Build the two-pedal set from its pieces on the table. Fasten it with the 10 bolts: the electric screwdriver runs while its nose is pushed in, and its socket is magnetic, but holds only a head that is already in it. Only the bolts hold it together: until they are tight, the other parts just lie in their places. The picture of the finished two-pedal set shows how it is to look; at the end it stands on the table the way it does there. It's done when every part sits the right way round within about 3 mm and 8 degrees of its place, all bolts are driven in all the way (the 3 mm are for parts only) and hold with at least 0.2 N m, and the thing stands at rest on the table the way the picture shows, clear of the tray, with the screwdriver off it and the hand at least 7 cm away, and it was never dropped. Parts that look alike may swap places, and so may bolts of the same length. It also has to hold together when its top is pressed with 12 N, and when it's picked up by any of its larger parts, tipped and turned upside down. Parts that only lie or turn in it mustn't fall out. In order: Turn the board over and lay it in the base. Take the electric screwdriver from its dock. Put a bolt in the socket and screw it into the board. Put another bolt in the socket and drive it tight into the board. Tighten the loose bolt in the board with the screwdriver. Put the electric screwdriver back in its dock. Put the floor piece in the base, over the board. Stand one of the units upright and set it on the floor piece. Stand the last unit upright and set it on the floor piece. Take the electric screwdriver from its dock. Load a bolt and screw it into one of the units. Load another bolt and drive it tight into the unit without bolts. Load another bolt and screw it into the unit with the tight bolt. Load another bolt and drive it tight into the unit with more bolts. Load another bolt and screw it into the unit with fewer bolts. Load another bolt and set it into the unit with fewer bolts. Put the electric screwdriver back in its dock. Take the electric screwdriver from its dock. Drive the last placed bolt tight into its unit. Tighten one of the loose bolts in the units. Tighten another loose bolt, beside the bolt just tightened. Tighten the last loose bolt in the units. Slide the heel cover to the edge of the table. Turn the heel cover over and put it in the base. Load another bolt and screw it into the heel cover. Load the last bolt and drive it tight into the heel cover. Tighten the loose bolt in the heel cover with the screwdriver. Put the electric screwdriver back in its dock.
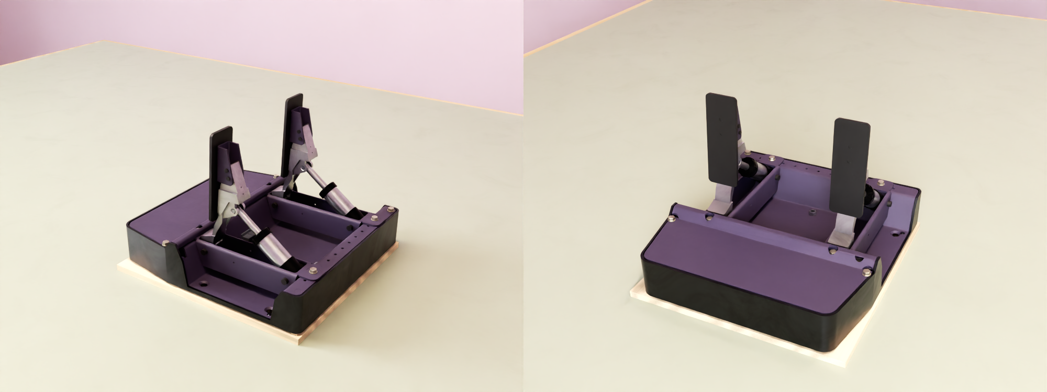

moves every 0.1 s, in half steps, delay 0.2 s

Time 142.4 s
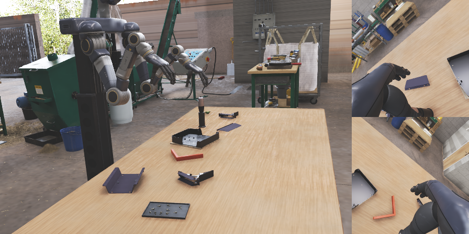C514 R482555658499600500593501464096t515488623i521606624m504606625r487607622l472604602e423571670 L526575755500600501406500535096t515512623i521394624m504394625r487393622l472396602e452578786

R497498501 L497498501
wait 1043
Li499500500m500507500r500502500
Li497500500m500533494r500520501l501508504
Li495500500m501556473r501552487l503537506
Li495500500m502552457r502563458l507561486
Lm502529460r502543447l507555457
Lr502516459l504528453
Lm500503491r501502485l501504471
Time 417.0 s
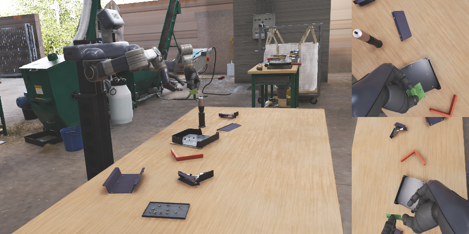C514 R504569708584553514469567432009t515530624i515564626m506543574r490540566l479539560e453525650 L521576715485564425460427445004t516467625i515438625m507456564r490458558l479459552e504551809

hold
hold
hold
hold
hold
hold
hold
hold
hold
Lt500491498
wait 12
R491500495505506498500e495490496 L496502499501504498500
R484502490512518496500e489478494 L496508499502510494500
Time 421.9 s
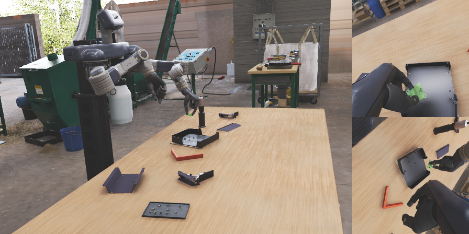C514 R473579667514572432553552567009t515530624i515564626m506543574r490540566l479539560e414547622 L514608709480596482403484519004t516467625i515438625m507456564r490458558l479459552e505551802

R478504467526552486500 L491522495507524486500
R478504465528552486500 L491522497506524487500e503496491
R476504464528552486500 L492522497506524487500
R474504464526552486500 L492520497506522487500
R474504464525552483500e438540521 L493520495506522487500
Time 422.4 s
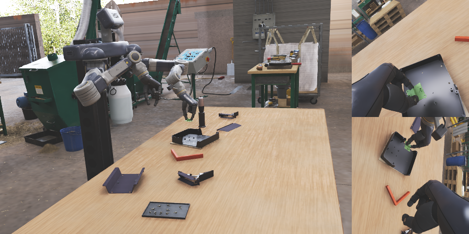C514 R466581657494589454589526538009t515530624i515564626m506543574r490540566l479539560e394562622 L512616707491599494410495544004t516467625i515438626m507456564r490458558l479459552e506551800

R474504464525552483500 L494524498506520489500
R474504464527552484500 L496528501503514492500
R474506464527552484500 L496534501501508496500
R472506465525550483500 L499536502
R474504470522544484500 L499532502
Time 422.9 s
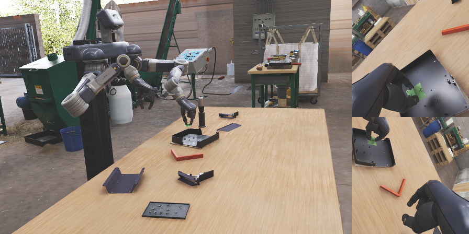C514 R460583648492598480600508499009t515530624i515564626m506543574r490540566l479539560e380572627 L511622707500600500419500558004t516467625i515438626m507456564r490458558l479459552e505552798

R482504479517532489500e472524526 L499524502e498510495
R489502490508518494500 L497514501
R494500498503508499500
R499498502
hold
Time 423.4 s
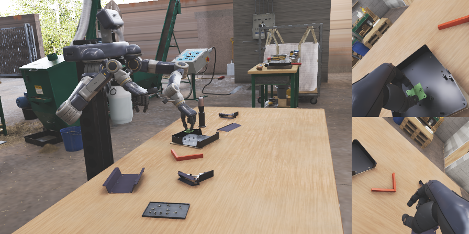C514 R455584641500600500594500465009t515530624i515564626m506543574r490540566l479539560e370581635 L511629706500600501419500559004t516467625i515438626m507456564r490458558l479459552e505556797

hold
hold
hold
L499498502
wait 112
Lt500492497
hold
hold
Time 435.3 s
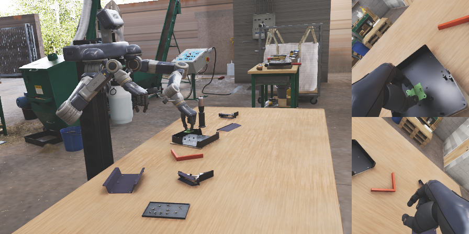C514 R455584641499600500593501464009t515530624i515564626m506543574r490540566l479539560e371581635 L511629706500600500419500559004t516467625i515438626m507456564r490458558l479459552e505556797

Lt500492498
hold
hold
hold
Lt501491498
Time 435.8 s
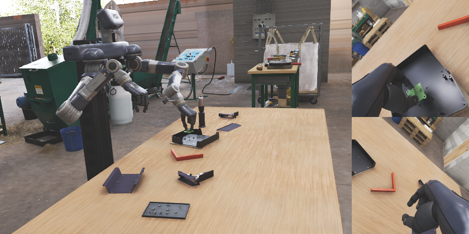C514 R455584641499600500593501464009t515530624i515564626m506543574r490540566l479539560e371581635 L511629706500600500419500559005t515467625i515439626m507456564r490458558l479459552e505556797

hold
hold
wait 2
L499506502
L499516502501500498500
L497528501
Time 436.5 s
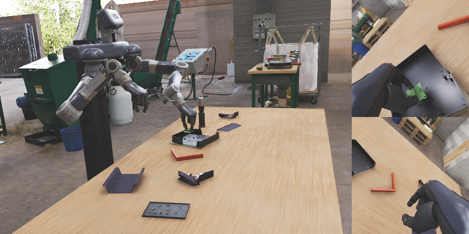C514 R455584641499600500593501464009t515530624i515564626m506543574r490540566l479539560e371581635 L511629706500600500419500559004t516467625i515438626m507456564r490458558l479459552e505556797

L498534499499502497500
L498534499
L499526502
L499516502e498504493
L499508502
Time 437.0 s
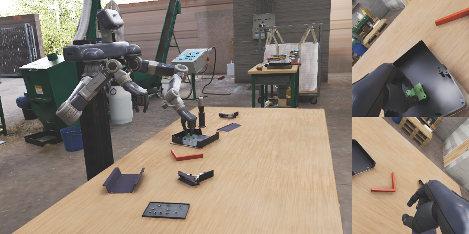C514 R455584641499600500593501464009t515530624i515564626m506543574r490540566l479539560e371581635 L511637706502600500420501560004t516467625i515438626m507456564r490458558l479459552e503562796

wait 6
Lt501492498
hold
Lt501496499i501505499
Lt499500500i500500501
Lt500502500i500498500
Lt500503500i500497500
Lt500504500i499496499
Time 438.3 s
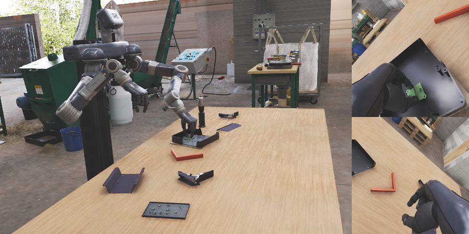C514 R455584641499600500593500464009t515530624i515564626m506543574r490540566l479539560e370581635 L511639706502600500420501560006t515468625i515437627m507456564r490458558l479459552e503561795

Lt500505500i499494500m500500502r500500502l500501502
Li500495499r500501504
Lt500502499m500501507l500502505
Lt500500499i500501499
Li500502500m500500504r500500502l500501504
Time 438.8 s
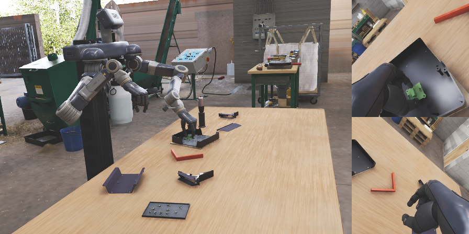C514 R455584641499600500593501464009t515530624i515564626m506543574r490540566l479539560e370581635 L511639706502600500420501560014t515473625i515432625m507456566r490459560l478460554e503561795

Lm500500502r500500502
Lm499500502
Lr500500502l501500501
Lm500500502l501500501
Lr500500502
hold
Lm500499501r500501501
hold
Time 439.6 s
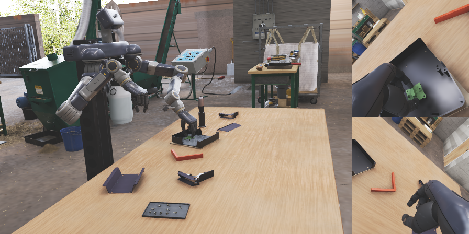C514 R455584641499600500593501464009t515530624i515564626m506543574r490540566l479539560e370581635 L511639706502600500420501560013t515473624i515433625m507457574r490460566l479461559e503561795

L499496502
L499482502
L499464502t500502500i500498500
L499444502
L497438501e510462501
L497460501
hold
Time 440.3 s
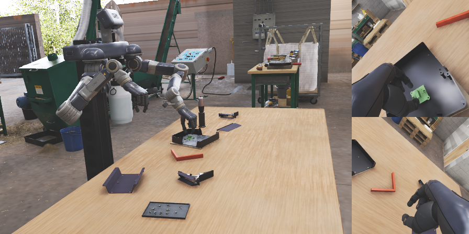C514 R455584641499600500593501464009t515530624i515564626m506543574r490540566l479539560e370581635 L511632706502600500420501560015t515474624i515432625m507456574r490460566l479461559e504558797

hold
hold
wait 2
L499498502
hold
hold
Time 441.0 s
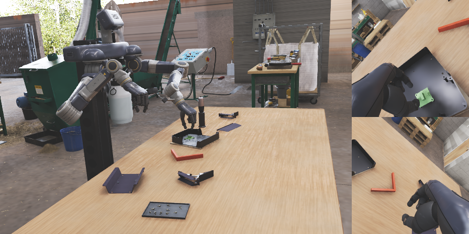C514 R455584641499600500593501464009t515530624i515564626m506543574r490540566l479539560e371581634 L511627706502600500420501560016t515475624i515432625m507456574r490460566l479461559e505554797

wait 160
Rt500497501i500504501
Rt499487503i499515502
Rt499473502i499529501
Rt500465499i500535498
Rt501470496i501527496
hold
hold
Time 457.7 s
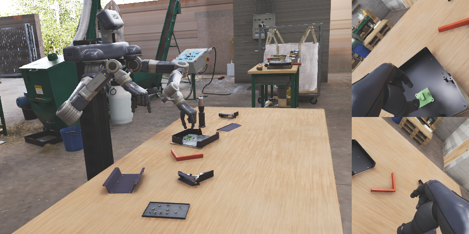C514 R455584641499600500593501464062t515495625i515601625m506544574r490540566l479539560e371581634 L511627706502600500420501560016t515475624i515432625m507456574r490460566l479461559e505554797

hold
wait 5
Lt500505501i500493502m499500505
Lt499517502i501484502m498494524
Lt500528501i505472501m498470545
Lt500531498i505470498m497448544
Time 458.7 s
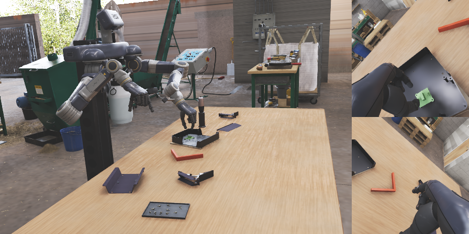C514 R455584641499600500593501464072t515488623i515605624m506544574r490540566l479539560e371581634 L511627706502600500420501560020t515477625i515428626m506456577r490460566l479461559e505554797

Lt500523497i506479497m498449527
Lt500512497i505490497m503467506
Li503497499m503483499
hold
hold
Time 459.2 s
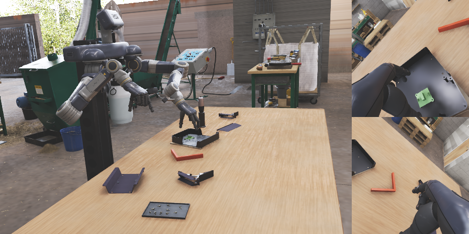C514 R455584641499600500593501464072t515488623i515605624m506544574r490540566l479539560e371581634 L511627706502600500420501560096t515512623i523395624m504400626r490460566l479461559e505554797

hold
hold
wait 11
R497500497t500509502i500496502 L502496507t500495501i500504501m500501500
R493506483500504500500 L512490521500496500500t500490503i500506502m500503501
R491512465500510500500t500514501i500491501 L523482538500492500500t500483503i500509502m500507501r500499498l500499498
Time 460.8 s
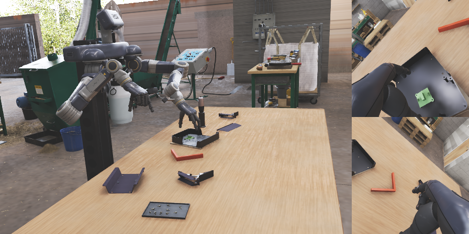C514 R455584641499600500593501464071t515488623i515605624m506543574r490540566l479539560e371581634 L511627706502600500420501560096t515512623i524394624m506394625r490460566l479461559e505554797

R488516449500514500500t500512497i500486497 L532474553500488500500t501472503i499514503m500514501r500500497l500500497
R486522436500516500500t500511492i500487495e477510524 L539470566500486500500t501474501i499512502m500513500e493474557
R484526431500518500500t500512485i500487487 L543468572500486500500t501469496i499516501m500516499r500500497l501500498
R482528428498520499500t501510485i501488485 L542468574500486500500t501474494i500515499m500514499r500500497l501499498e486470565
R484530425498520499500t501512489i501489488 L545466577500484500500t499512498i501502498m501507500r500500502l500500502
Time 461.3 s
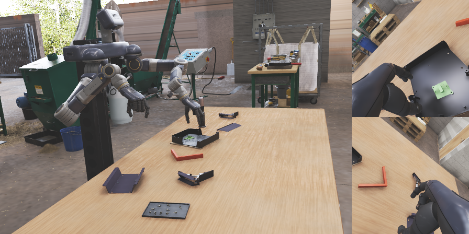C514 R452590626499600501588501452040t516509617i515585619m506543574r490540566l479539560e366584640 L520620721502600500414501551050t516477626i523413628m506411626r491460563l479461556e503549811

R482528422498520499500t501512495i501490494 L549464578500482500500i501499498r500500502l500501503e480468563
R482528422498520499500t501510499i501491499 L549464578499482502500m500499500r500501503
R483526420498520499500t500504500i500499500e498500499 L548462576499484502500t500509500r499500502l500500502
R484526423498520499500t500504498i501495498m500500498r500500498l500500498 L548462576500484500500
R483528426498520499500t500511496i502489495m500500497r500500497l501500497 L547466578502484501500e472470545
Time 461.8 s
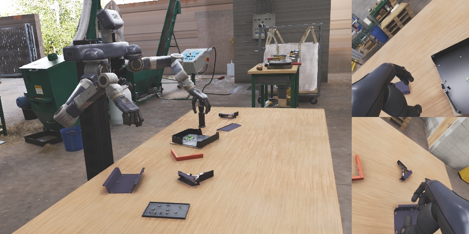C514 R448598604500600501577501437016t517525607i517570608m506543574r490540566l479539560e364587642 L533610741501600500407501537055t515488624i523418626m506418625r490461564l479461559e497541828

R483528426500520500500t502518492i504481490m500500497r500500497e508500496 L545468577500484500500r500500501
R484526425500520500500t502517494i503484493m500500497r500500497l501501497 L542466574500484500500
R484526425498520499500t502512496i502490497m500500497r500500497 L547466573500484500500
R484532425498520499500t499489506i498509506m500500499r500500499l500500499e513494487 L549470574500484500500
R484528418498522499500i498510506m500499504r500500502l500499504 L550462576500484500500
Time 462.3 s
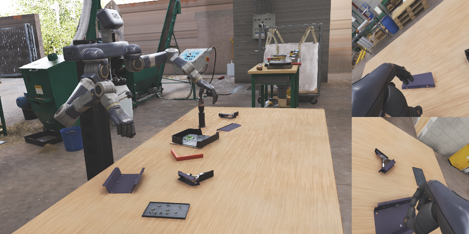C514 R444606583500600501564501423000t518541601i520554601m506544570r490540562l479540556e366586641 L546602762501600500402501522056t515489624i523418626m506418625r490460566l479461560e489534839

R482528418498522499500i498510506m500500505r500499503 L547462578500484500500
R484526425498520499500i499505503r500500502 L546466575500484500500e481482517
R484524429497518501500r500500502 L544470574500484500500
R484524429497518501500i499500500 L543468572500484500500
R485524433498518499500 L540470567500486500500
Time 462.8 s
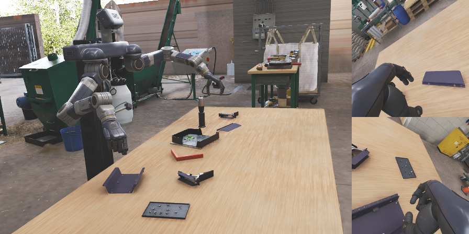C514 R440614561500600501549501413009t517530606i518565608m506543574r490540564l479539559e372582636 L559592782500600500400500507056t515489624i523418626m506418625r490460566l479461560e483530846

R489520447498514499500e520482479 L532476553500490500500e495490502
R493514464498510499500r500500501 L520484539500492500500
R495506484 L508492520
hold
hold
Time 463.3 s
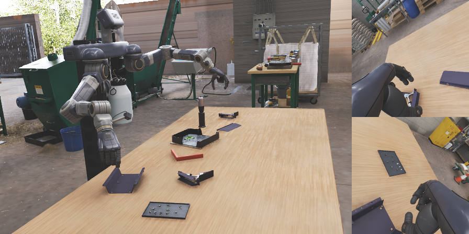C514 R438619548500600501538501408009t517529606i518564608m506543574r490540566l479539560e376579632 L567587795500600500400500498056t515489624i523418626m506418625r490460566l479461560e481528847

R499498502
hold
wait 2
L499498502
B500497501
B501488507
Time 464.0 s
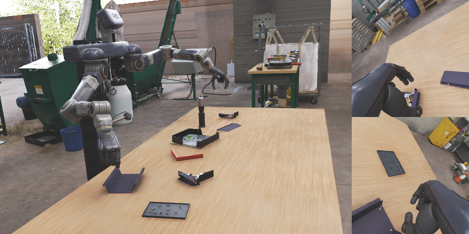C514 R438619548500600500538500408009t517529606i518564608m506543574r490540566l479539560e376579632 L567587795500600500400500498056t515489624i523418626m506418625r490460566l479461560e481528847

B502473516
B503459524
B503451529
B503449530
B503454527
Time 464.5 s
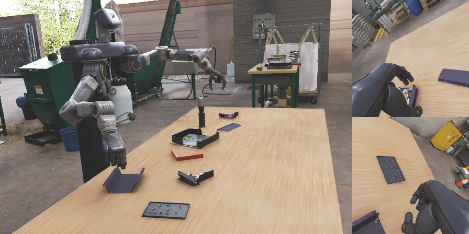C514 R445618539500600500543500410009t517529606i518564608m506543574r490540566l479539560e379579621 L560587792500600500400500493056t515489624i523418626m506418625r490460566l479461560e474528840

B503465521
B502480512
B500491506
B499487508
B498473516
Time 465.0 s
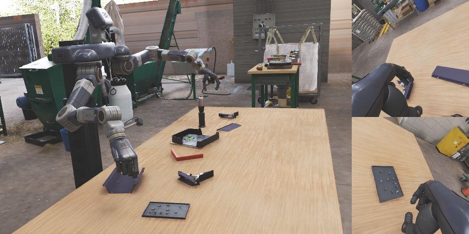C514 R456620524500600500550500414009t517529606i518564608m506543574r490540566l479539560e384579600 L551587785500600501401500485056t515489624i523418626m506418625r490460566l479461560e460529827

B497458525
B497450529
B497449529
B497455526
B498466521
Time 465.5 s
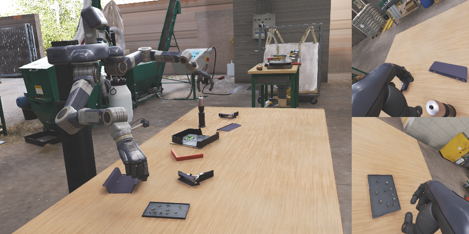C514 R466620510500600501558500418009t517529606i518564608m506543574r490540566l479539560e389579579 L538586778500600501403500476056t515489624i523418626m506418625r490460566l479461560e444528811

B499482512
hold
hold
hold
hold
